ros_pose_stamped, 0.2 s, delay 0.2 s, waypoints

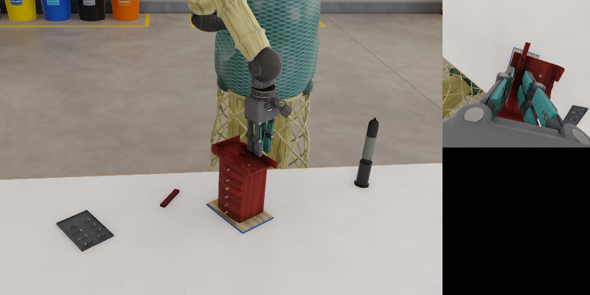R 671 -36 227, 0 0 -100, 67 -75 0, 20. Base. Camera 1823 -93 854, -87 -4 -49, -6 100 3
pose: {position: {x: 0.6708, y: -0.0361, z: 0.2266}, orientation: {x: -0.934, y: -0.357, z: 0.000, w: 0.002}}
gripper: {position: 0.0196}
base: {forward: 0.0000, left: 0.0000, turn_left: 0.000}

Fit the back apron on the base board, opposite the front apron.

pose: {position: {x: 0.6708, y: -0.0361, z: 0.2206}, orientation: {x: -0.934, y: -0.358, z: 0.002, w: 0.003}}
base: {forward: -0.0001, left: 0.0000, turn_left: 0.000}
